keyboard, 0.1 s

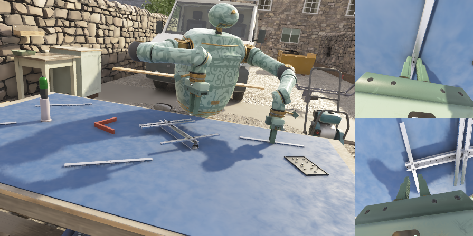R 94 295 1034, 0 100 0, -52 0 86, 22. L 490 443 1146, 0 100 0, -16 0 -99, 14. Base. Camera 457, 3 31 95, 100 -9 0

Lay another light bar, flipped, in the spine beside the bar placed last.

R> d1 r1 q1 l1 L> r3 x14
